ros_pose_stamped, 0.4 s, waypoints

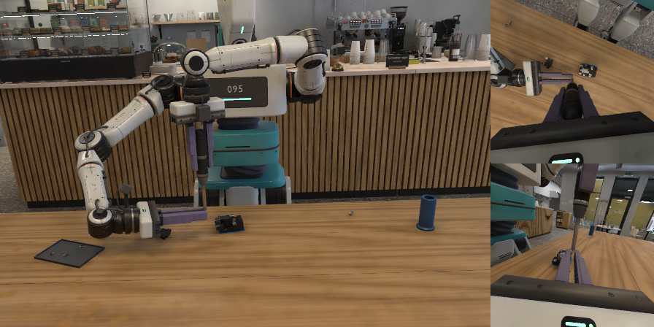R 427 -89 73, -34 94 -9, 94 34 0, 10. L 424 -80 215, -1 -1 -100, -50 86 0, 31. Base. Camera 1406 72 552, -94 -4 -33, -3 100 -4
right_pose: {position: {x: 0.4268, y: -0.0895, z: 0.0726}, orientation: {x: -0.424, y: -0.606, z: -0.386, w: 0.551}}
right_gripper: {position: 0.0099}
left_pose: {position: {x: 0.4237, y: -0.0797, z: 0.2147}, orientation: {x: 0.260, y: -0.965, z: 0.002, w: 0.004}}
left_gripper: {position: 0.0307}
base: {forward: 0.0000, left: 0.0000, turn_left: 0.000}

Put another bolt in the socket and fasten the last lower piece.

right_pose: {position: {x: 0.4294, y: -0.1152, z: 0.0666}, orientation: {x: -0.467, y: -0.631, z: -0.343, w: 0.516}}
right_gripper: {position: 0.0468}
left_pose: {position: {x: 0.4205, y: -0.0731, z: 0.2320}, orientation: {x: 0.261, y: -0.965, z: 0.002, w: 0.002}}
left_gripper: {position: 0.0208}
